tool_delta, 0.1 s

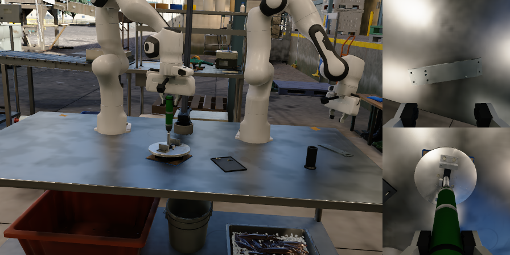R -74 306 1484, -1 100 -1, -95 -1 33, 30. L 684 392 1678, -20 98 -6, -28 0 96, 58. Camera 1309, 1 27 96, 100 -4 0

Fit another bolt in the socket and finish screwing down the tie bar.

R500501503500500500470 L500500500500500500500
